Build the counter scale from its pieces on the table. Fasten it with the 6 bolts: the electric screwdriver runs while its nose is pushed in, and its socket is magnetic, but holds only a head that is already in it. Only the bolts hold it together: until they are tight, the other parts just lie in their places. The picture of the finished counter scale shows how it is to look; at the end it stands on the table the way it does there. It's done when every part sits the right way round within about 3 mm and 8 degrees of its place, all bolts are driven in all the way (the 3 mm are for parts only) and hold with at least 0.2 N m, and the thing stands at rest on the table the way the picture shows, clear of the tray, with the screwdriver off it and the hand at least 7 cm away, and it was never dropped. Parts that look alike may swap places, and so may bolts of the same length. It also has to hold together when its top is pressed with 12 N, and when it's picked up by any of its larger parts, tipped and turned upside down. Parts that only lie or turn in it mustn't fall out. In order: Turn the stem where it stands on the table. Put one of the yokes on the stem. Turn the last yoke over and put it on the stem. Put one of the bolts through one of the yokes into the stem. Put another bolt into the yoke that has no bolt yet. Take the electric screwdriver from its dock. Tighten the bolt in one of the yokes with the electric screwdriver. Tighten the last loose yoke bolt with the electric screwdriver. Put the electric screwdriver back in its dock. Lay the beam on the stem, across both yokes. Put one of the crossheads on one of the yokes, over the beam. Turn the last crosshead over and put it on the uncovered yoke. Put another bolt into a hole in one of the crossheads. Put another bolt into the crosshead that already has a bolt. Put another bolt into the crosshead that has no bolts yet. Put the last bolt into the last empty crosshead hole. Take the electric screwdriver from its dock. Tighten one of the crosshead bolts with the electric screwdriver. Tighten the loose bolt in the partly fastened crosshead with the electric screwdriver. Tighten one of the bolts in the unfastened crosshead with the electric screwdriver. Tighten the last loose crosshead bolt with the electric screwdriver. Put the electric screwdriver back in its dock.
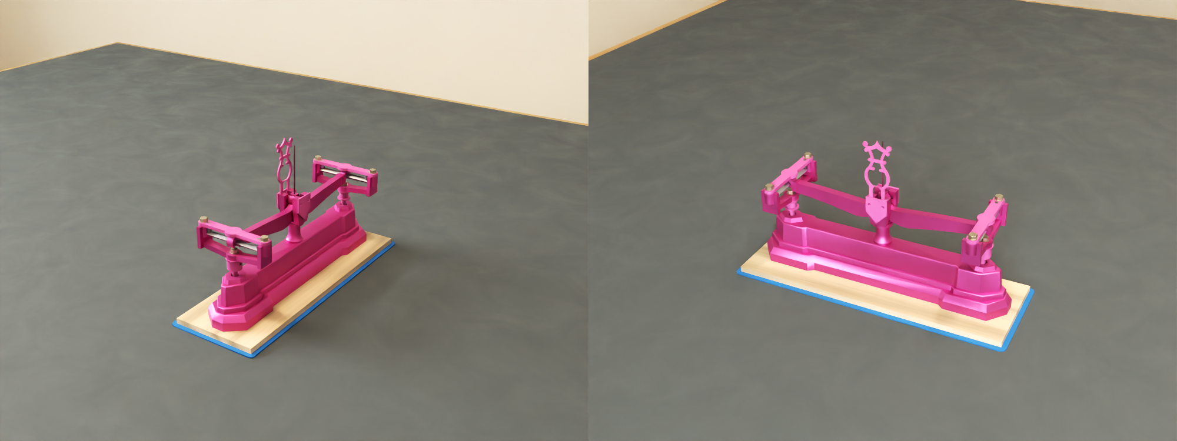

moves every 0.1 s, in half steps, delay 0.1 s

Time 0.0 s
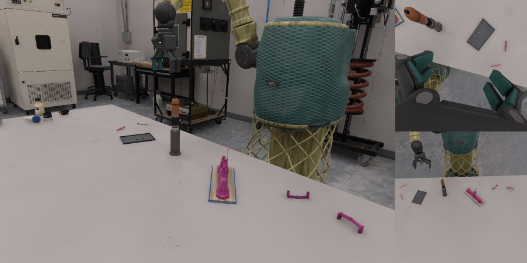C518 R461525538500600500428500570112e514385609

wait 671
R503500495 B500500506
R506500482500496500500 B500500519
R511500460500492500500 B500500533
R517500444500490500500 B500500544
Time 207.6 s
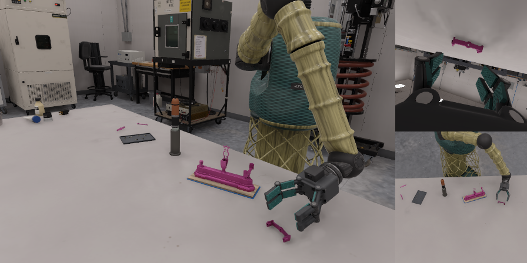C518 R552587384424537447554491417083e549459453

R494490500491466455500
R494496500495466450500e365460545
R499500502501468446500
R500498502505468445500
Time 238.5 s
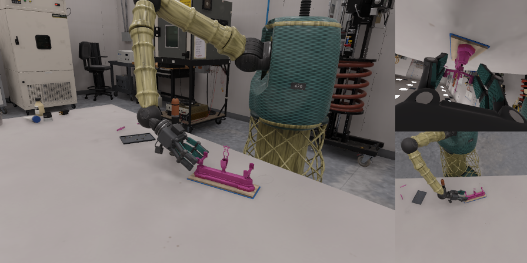C518 R498588452576551460546501589066e444454533

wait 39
R500500500
R500502500
hold
hold
hold
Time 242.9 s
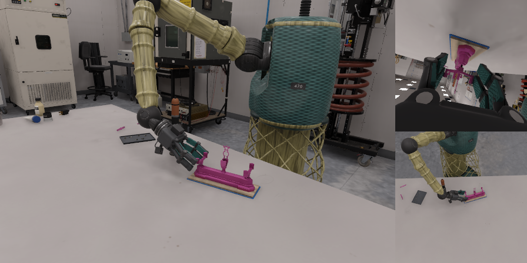C518 R498588452576550460546501589066e444454533

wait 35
R502500500500500500514
R502500500500500500512
hold
hold
hold
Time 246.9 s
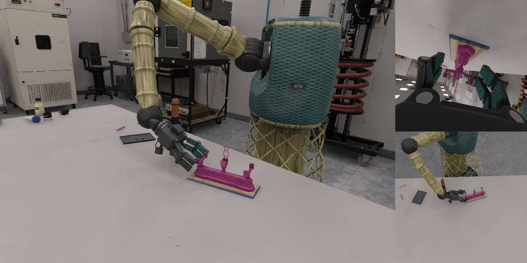C518 R498588452576550460546501589079e444455533

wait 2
R500498500
R499496502
R495490503
R491484504
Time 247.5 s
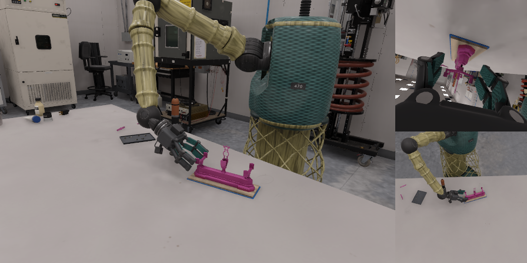C518 R498588452576550460546501589079e444454534

R487478507
R488476509
R490478509
R491484506
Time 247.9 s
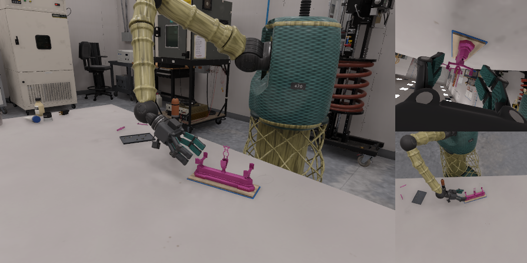C518 R495583454576551460546501589079e445449537

R496492501
hold
hold
hold
hold
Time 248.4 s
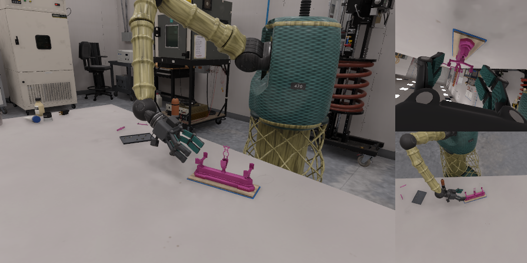C518 R494582454576550460546501589079e446448537

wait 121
R497498503504502499500
R487498505508508498500
R475500508516518496500
R464502513525528494500
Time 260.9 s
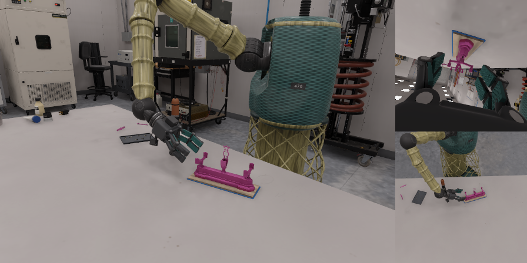C518 R492582455575551458550496586079e447446537

R453504520533536492500
R449504525539542490492
R448504530541544490500
R450502531540546488490e527462491
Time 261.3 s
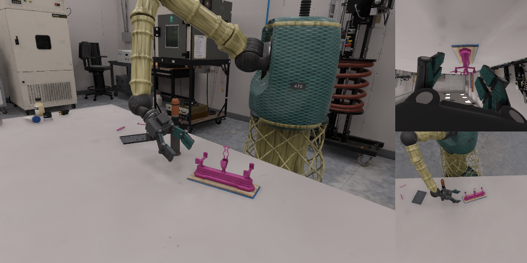C518 R481583459566558453571472564070e452438536

R455502534538546486500
R456502538538546486492
R456502538538548486500
R460502539536548487493
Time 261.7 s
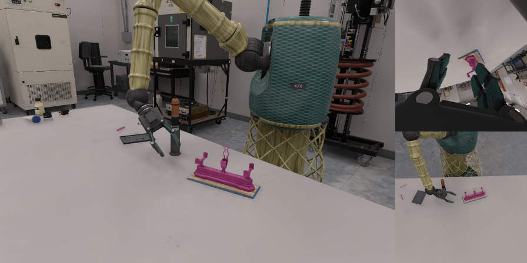C518 R470583467555566449583450524054e458431533

R461502543534548487500
R462502545531550486493
R464502546531552486500e527478485
R467504550531552486493
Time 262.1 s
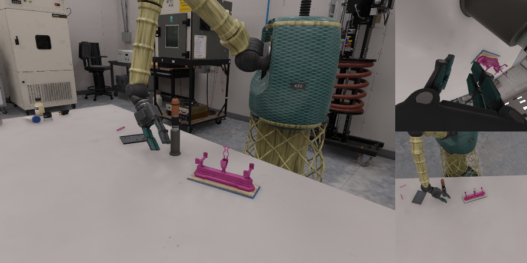C518 R461584477543574448577440478037e465425529

R468504553530552486500
R469504555529552484493
R469504557527552485500
R469504557526552487491e522492480
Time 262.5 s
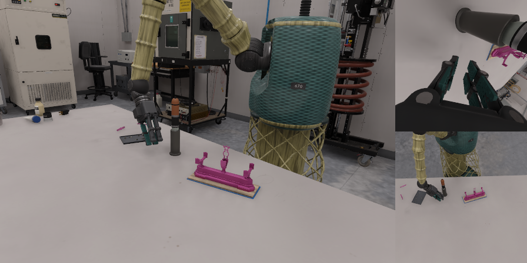C518 R454585489532581451552442437021e471422523

R473506563526554487500
R475506566526556487500
R474506567526556489500
R474504568524556490500e514500474
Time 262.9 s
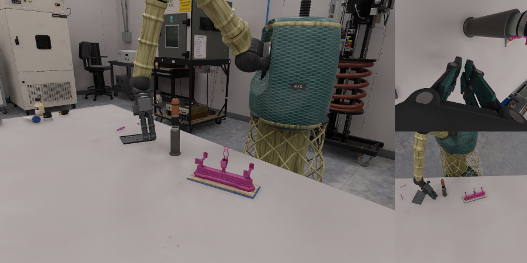C518 R447586503520588456514453413010e475422518

R479504573524556490500
R482506577524554490500
R484510576526554489500
R485512580529554491500e513524455
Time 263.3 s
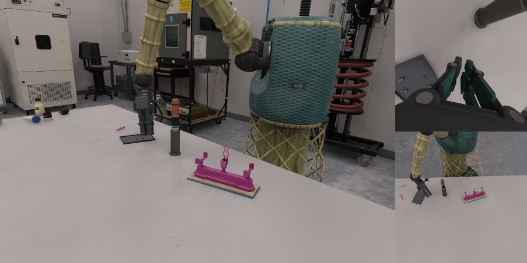C518 R442587519511594466472471409010e477424511

R489516579531550490500
R492518574531542490500
R492520558525530492500
R493524539519520493500
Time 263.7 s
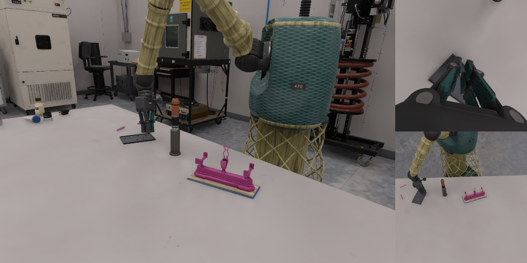C518 R439591536509598484439493421010e479433500

R495520522511510495500
R500514508505504497500
hold
R500502500
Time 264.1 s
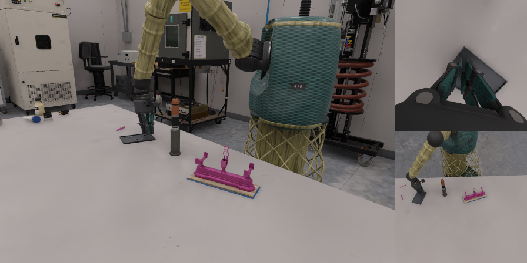C518 R438595540512599490433501425010e477438496

hold
hold
hold
R502498500
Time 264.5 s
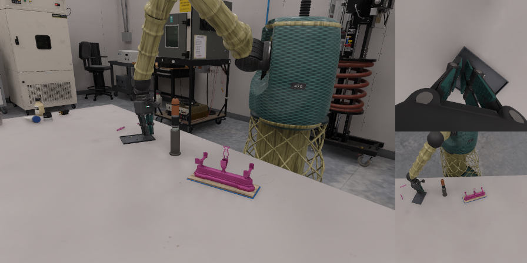C518 R438595540512599490434500425010e477438496

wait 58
R500502500500502500500
R500506500500504500500
R502508500500506500500
R502508500500506498500
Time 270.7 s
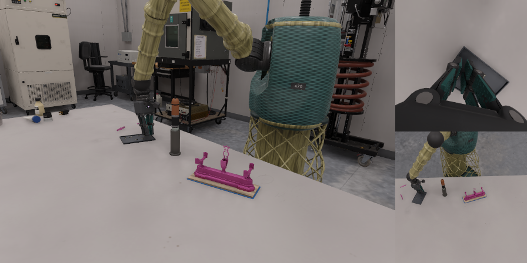C518 R438596540512599490432500427010e476439496

R502508500500504498500e488502509
R500506500
R500504500
hold
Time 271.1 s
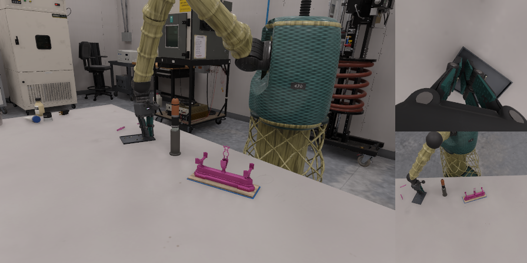C518 R438598540512599489430501428010e475440498

hold
R502500501500502500490
hold
hold
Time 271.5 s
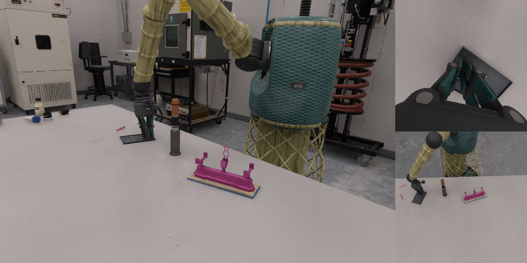C518 R438598540512599489430501429007e475440498

R502500500
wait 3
R500498500
R500494500
R502488500
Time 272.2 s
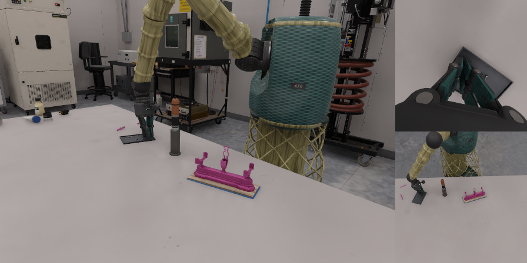C518 R438598540512599489430501429006e475439497

R502486500
R502486500
R500488500
hold
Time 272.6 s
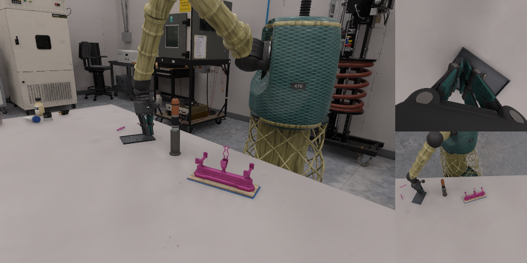C518 R438595540512599489430501429006e477438497

hold
hold
R502498500
hold
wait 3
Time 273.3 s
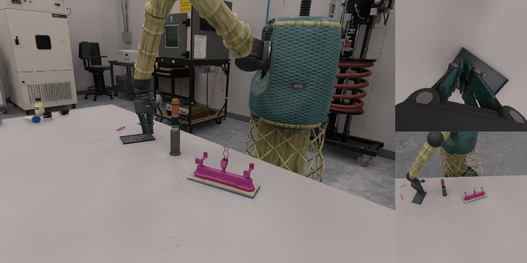C518 R438595540512599489430501429006e477438497

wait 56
R502496493498498499500
R506492484497498495500
R513486464493496489500
R520480441490494484500
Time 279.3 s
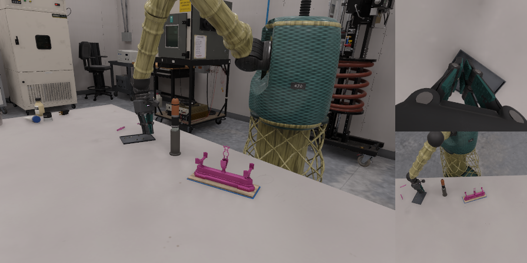C518 R440593536516598487431502428006e479437496

R524476424486494479500
R527474411481494474500
R530474406480494470500e499488513
R528474406480494470500
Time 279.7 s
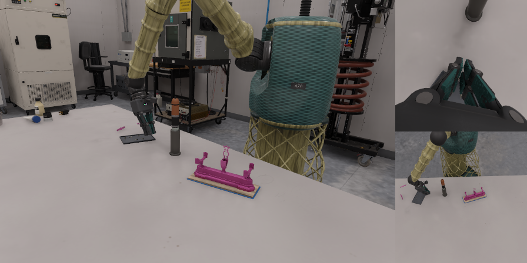C518 R446588517535591477435506424006e482435495

R533476409478494470500
R539480410478494470500
R541482411478494469500
R546480412478494469500
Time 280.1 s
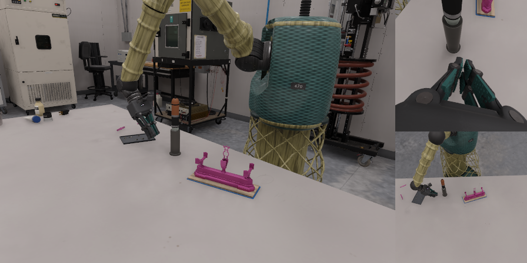C518 R454583497555576467441508420006e479435497

R553478414478494469500e471506526
R559476415476496469500
R564478420475496467500
R568482425477494467500
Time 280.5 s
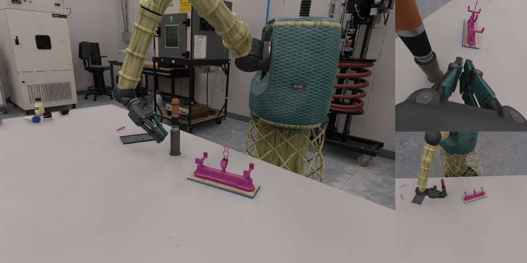C518 R467578479573555459446508416006e474437501

R573484428478494469500
R575482429476496469500
R578482433476496469500e464534513
R576486435478496469500
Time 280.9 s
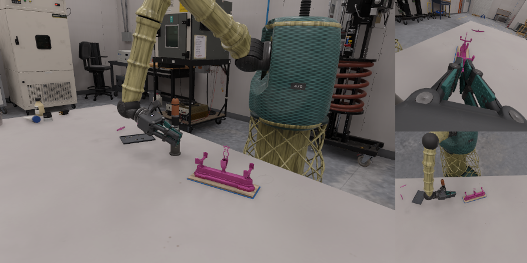C518 R483575463585529455452505412006e468443503

R572490441481498472500
R567496448483498475500
R553504464487500483500
R535510477491500488500
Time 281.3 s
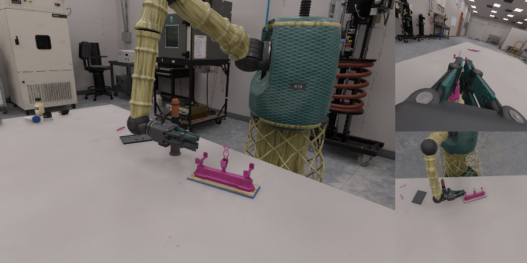C518 R497574452589507455455503411006e463453501

R520512489494500493500
R507512496
R502506500
hold
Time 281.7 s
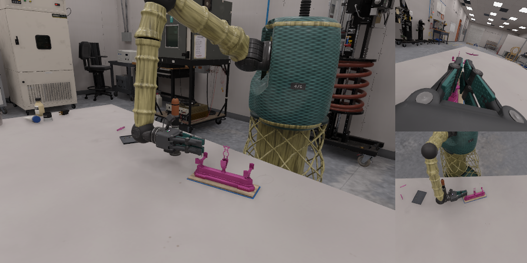C518 R500576451589503455455502411006e462457499

hold
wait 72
R502500500
R502502500
R500504502
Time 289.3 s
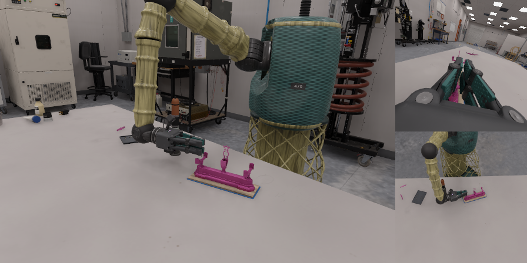C518 R500577451589503455455502411006e462457499

R500506502
R500508502
R502508500
R502506500498502500500e491506506
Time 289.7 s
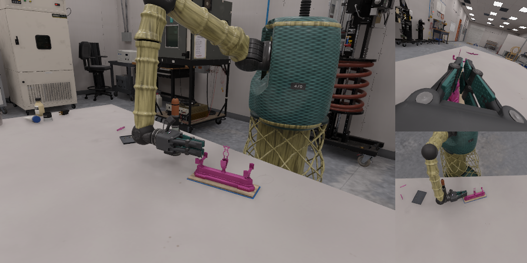C518 R500578451589503455455502411006e462459499

R502504500
R500502502
hold
hold
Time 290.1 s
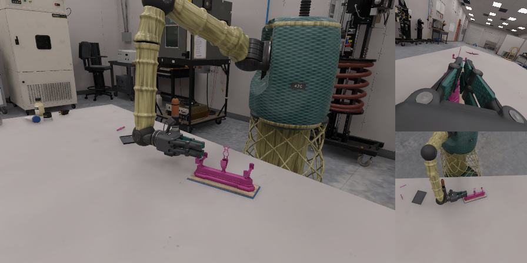C518 R500579451589503454454501411006e460460500

hold
hold
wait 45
R500500502
hold
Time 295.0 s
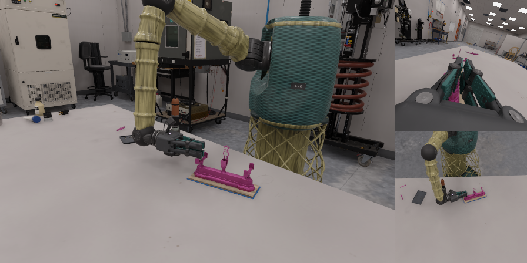C518 R500579451589503454454501411006e460460500

R502502500
hold
R500502500
R500502500
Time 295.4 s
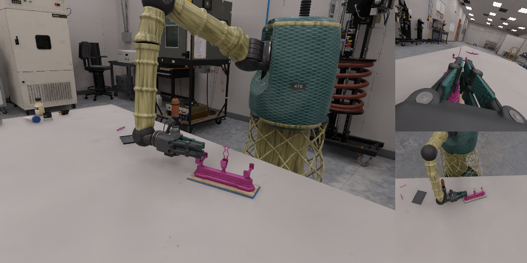C518 R500580451589503454454501411006e460460499

R500504500
hold
R502502500
R502502500
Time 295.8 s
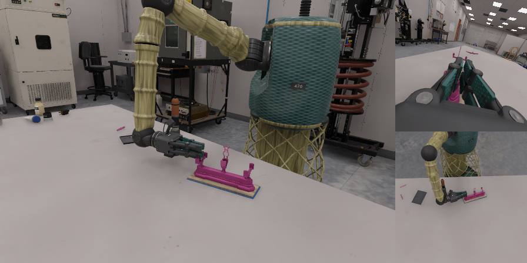C518 R500581451589503454454501411006e460461499

hold
R500502500
hold
R502502500
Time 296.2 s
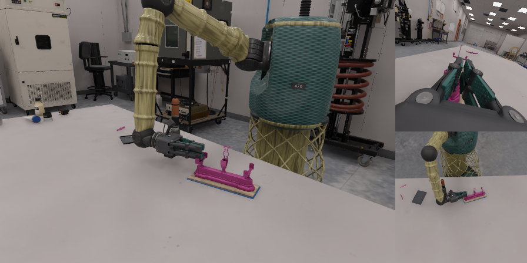C518 R499581451589503454454501411006e460461499

hold
R502500500
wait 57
R500498500
R500498500500500500514
R500498500500500500508
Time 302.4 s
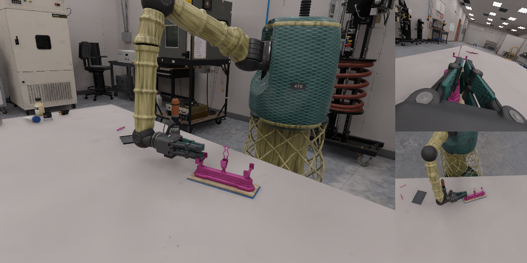C518 R499581451589503454454502411013e460461499

hold
hold
hold
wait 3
R499498502
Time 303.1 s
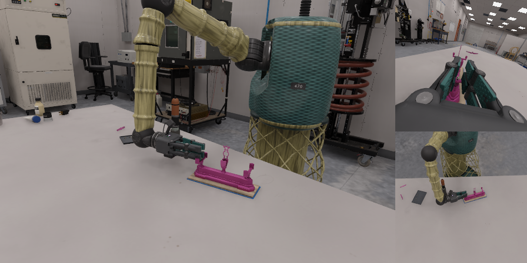C518 R499581451589503454454502411014e460461499

R495494505
R489490507
R487490507
R487490507
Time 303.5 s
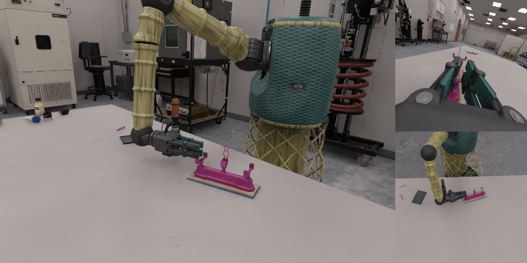C518 R497579452589503454454502411014e460460500

R489490507
R493492504
R496496501
hold
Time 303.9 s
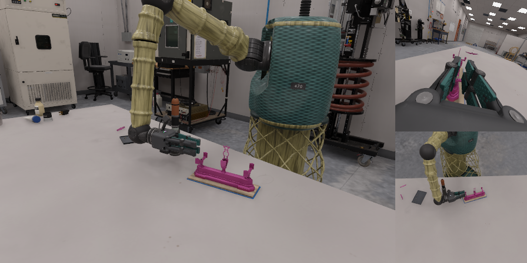C518 R495578453589503454454501411014e459459501

hold
hold
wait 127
R495498505503500503500
R484498510508502506500
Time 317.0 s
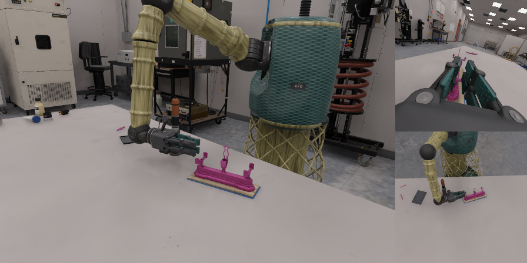C518 R494578453589504454454502411014e460458502

R470500520515504511500
R455502532523506517500
R441504546528510522500
R432508556532512527500
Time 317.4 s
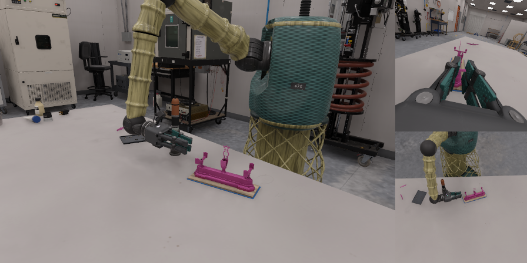C518 R484579460585522452449510415014e464449502

R429508561534512529500e538448495
R429506563534514527496
R428508568532516527500
R429510572532518529500
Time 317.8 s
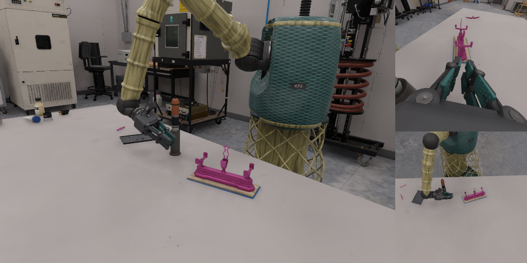C518 R468580474571551452436518425011e472440500

R434512574532520529500
R437510576530520528500
R440510579528520528500
R442512579528520528500e527490483
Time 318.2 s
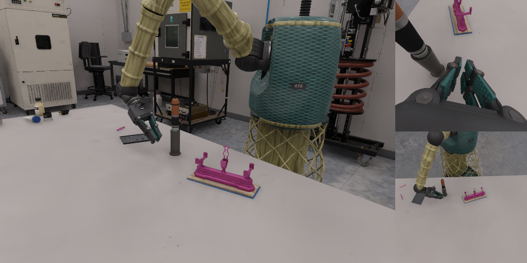C518 R453583491551574456422518440010e480435496

R446514582529522526500
R449512583527524524500
R452512586527524524500
R454512588526524522500
